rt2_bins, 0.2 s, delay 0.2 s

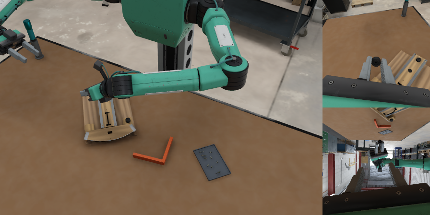R 644 -243 337, 0 94 -35, -98 -7 -19, 56. L 626 -14 238, -1 -85 -52, -95 17 -26, 21. Base. Camera 1224 630 1034, -60 -33 -73, -47 88 0

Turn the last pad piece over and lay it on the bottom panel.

0 117 93 127 106 118 135 126 135 125 100 175 115 106 218 128 128 128
